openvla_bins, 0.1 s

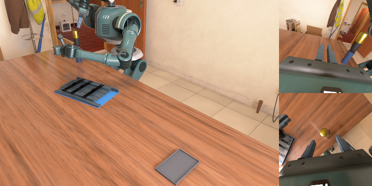R -420 -472 1568, -35 85 39, -22 -48 85, 68. L -517 -291 1434, -63 -29 72, 78 -30 56, 12. Base. Camera 647, 2 -87 -50

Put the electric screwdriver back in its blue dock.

128 128 128 128 128 128 158 128 128 128 128 128 128 27 128 128 128
